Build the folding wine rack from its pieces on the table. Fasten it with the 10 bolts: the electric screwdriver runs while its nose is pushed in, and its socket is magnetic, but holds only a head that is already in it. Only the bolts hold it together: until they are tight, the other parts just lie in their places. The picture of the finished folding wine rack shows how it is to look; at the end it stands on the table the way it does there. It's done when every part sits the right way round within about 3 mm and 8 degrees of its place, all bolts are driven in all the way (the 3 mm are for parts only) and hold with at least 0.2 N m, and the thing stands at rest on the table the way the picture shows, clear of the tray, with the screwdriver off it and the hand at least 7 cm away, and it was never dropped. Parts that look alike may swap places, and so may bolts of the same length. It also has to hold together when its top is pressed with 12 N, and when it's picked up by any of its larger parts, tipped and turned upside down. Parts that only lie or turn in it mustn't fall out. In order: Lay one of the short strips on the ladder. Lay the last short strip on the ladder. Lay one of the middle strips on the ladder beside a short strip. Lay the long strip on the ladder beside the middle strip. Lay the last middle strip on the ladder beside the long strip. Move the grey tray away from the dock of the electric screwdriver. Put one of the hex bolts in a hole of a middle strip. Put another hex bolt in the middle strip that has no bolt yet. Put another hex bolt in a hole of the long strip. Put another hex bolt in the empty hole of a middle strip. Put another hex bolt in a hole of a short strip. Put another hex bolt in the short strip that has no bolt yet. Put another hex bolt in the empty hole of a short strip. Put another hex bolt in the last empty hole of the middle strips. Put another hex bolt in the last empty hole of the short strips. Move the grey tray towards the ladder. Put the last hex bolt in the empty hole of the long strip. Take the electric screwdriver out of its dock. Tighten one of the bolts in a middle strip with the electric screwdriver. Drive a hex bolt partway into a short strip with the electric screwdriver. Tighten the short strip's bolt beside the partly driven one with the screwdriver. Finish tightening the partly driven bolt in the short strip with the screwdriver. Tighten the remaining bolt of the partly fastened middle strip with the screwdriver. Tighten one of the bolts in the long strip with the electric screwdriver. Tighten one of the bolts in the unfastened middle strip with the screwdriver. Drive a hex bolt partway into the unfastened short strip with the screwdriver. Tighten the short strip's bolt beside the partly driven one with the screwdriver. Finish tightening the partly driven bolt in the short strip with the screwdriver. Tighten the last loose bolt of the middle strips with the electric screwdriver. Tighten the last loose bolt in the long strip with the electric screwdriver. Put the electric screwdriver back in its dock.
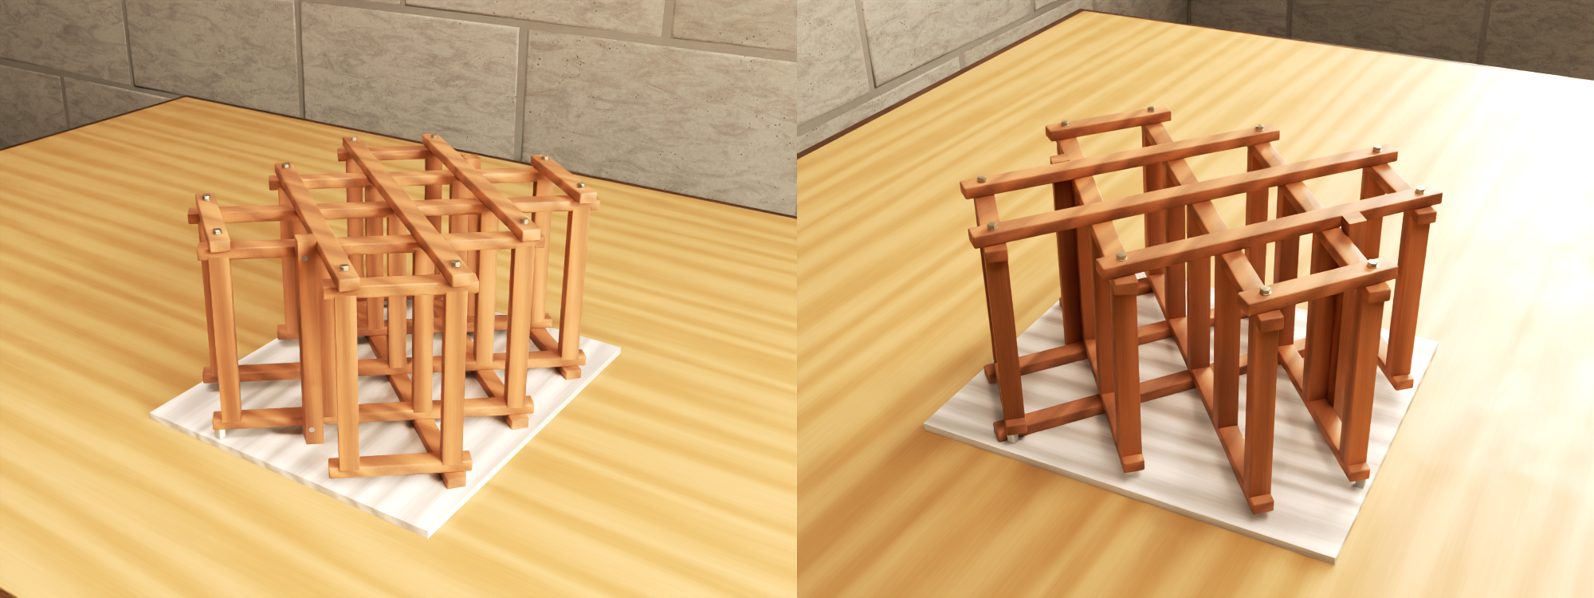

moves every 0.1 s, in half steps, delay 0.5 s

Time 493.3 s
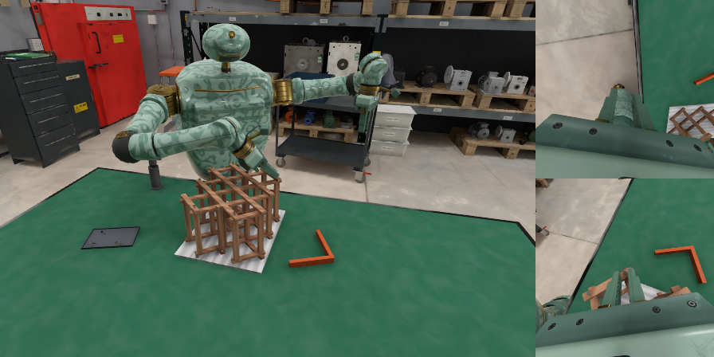C528 R508613468568570521530501404013e400588460 L587592519500600500444501417026e593564586

hold
hold
hold
hold
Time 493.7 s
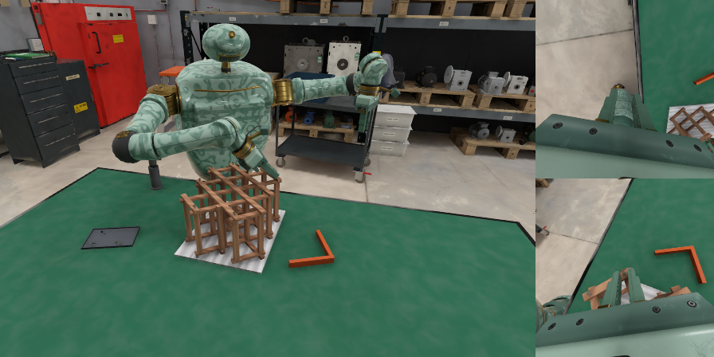C528 R508613468568570521530501404013e400588460 L587592519500600500444501417026e593564586

hold
hold
hold
hold
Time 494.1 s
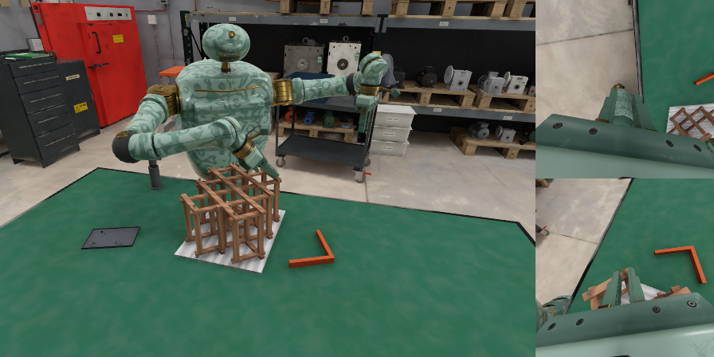C528 R508613468568570521530501404013e400588460 L587592519500600500444501417026e593564586

hold
hold
hold
hold
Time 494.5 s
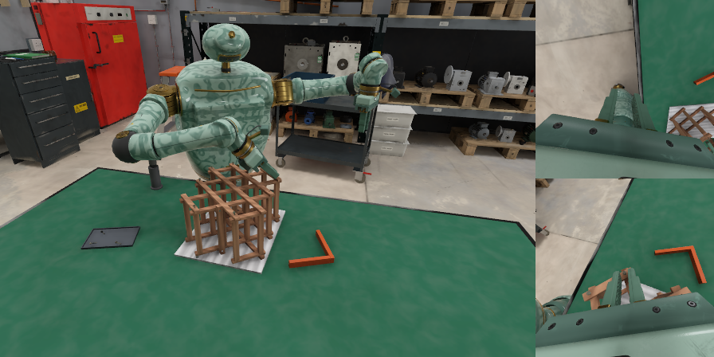C528 R508613468568570521530501404013e400588460 L587592519500600500444501417026e593564586

hold
hold
hold
hold
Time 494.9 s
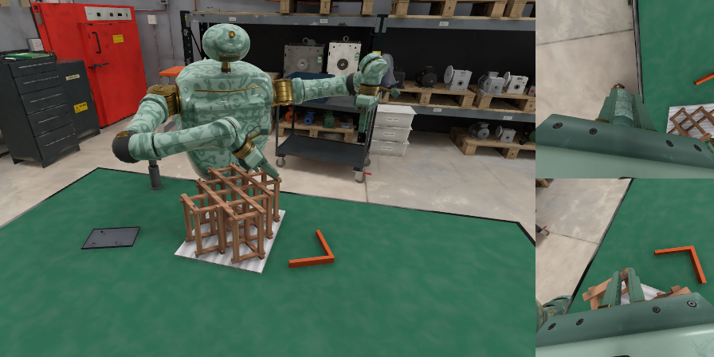C528 R508613468568570521530501404013e400588460 L587592519500600500444501417026e593564586

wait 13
R496492501
R489480499
R474460492498500501500
R458446482496498499500
R444444471487492498500
R433452459480486498500
R428462457476482498500
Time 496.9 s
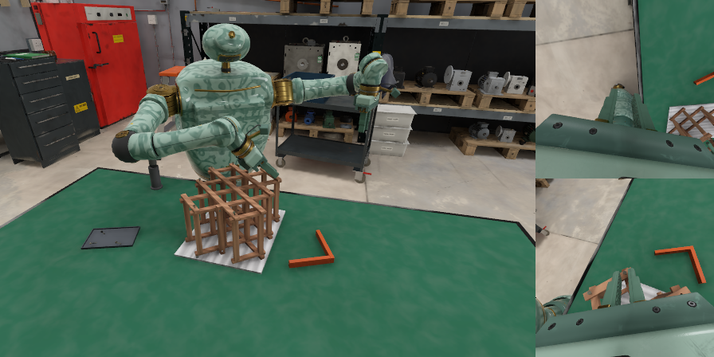C528 R507612468568570521530501405013e399587460 L587592519500600500444501417026e593564586

R429474459472480497500
R426482464470480498500
R425488466470480499500
R428490467470478499500
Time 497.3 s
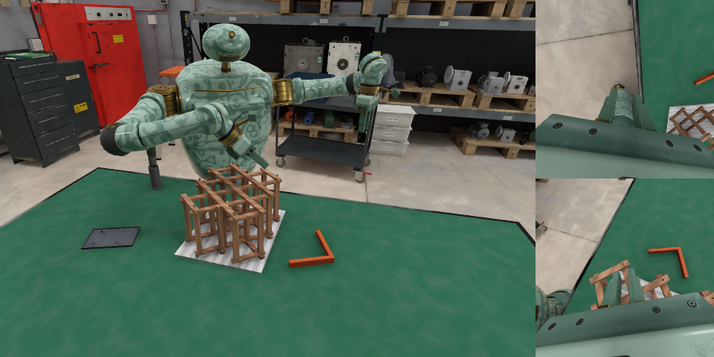C528 R498601463568571519533494406013e392582460 L587592519500600500444500417026e593564586

R430494469470478499500
R432496474471478501500
R434498478473478501500
R433500483471478501500
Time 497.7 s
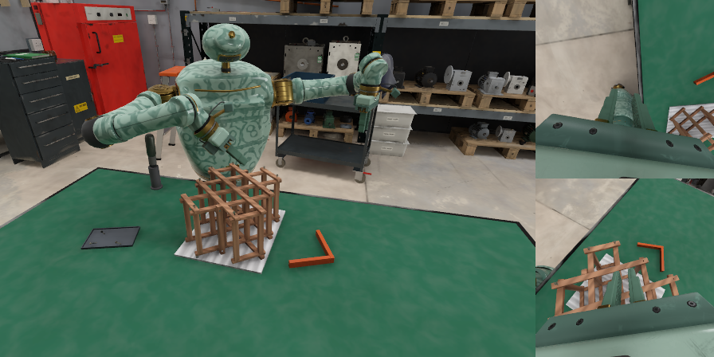C528 R482596454567573513546474415013e379577463 L587592519500600500444500417026e593564586

R429502484471478501500
R430502486471478501500
R430502486472478503500
R428504486472478503500
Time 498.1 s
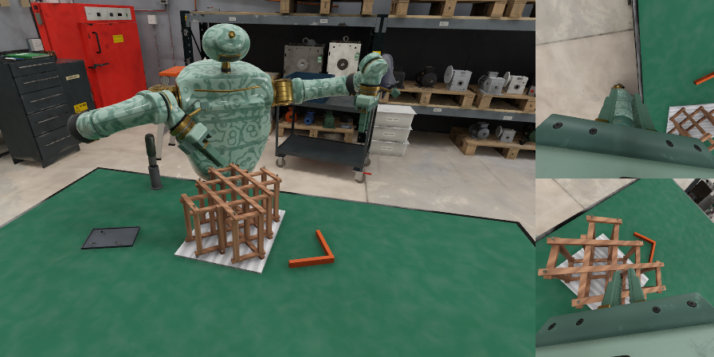C528 R467595448565575508558457431013e368575467 L587592519500600500444500417026e593564586

R428504488472478503500
R425506491470476506500
R427506495470476506500
R428508499472478505500
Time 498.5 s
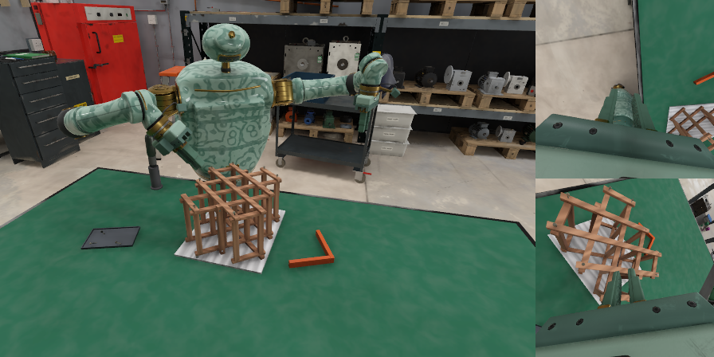C528 R450595443564577501569443456013e354574476 L587592519500600500444500417026e593564586

R425508502472478505500
R425510504473476507500
R427512503473476507500
R428514505473476507500
